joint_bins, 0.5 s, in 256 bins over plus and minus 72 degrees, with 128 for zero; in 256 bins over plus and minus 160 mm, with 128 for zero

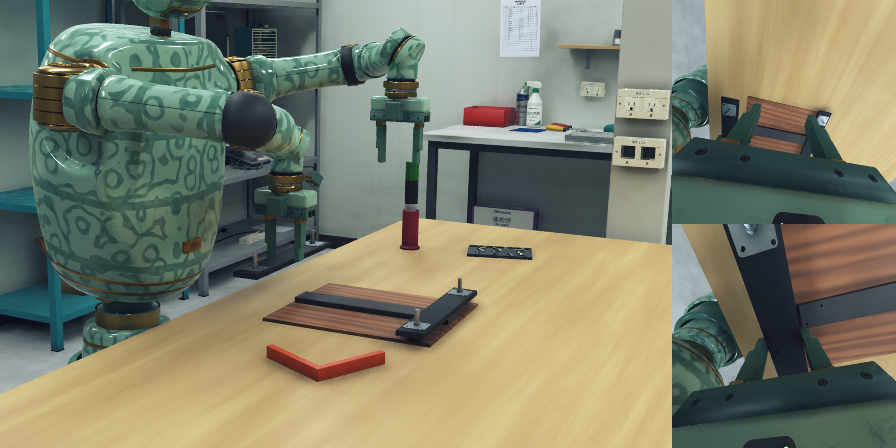R joints 97 -5 -104 107 110 -93 49, 308 84 93, 0 0 -100, 100 2 0, 47. L joints 115 66 -94 116 140 -119 3, 440 311 258, 0 0 -100, 100 4 0, 62. Torso joints 273. Base. Camera 1167 -1435 502, -44 88 -20, 89 45 2

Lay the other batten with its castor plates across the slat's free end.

120 128 123 123 118 132 124 87 128 128 128 128 128 128 128 144 128 128 128 128
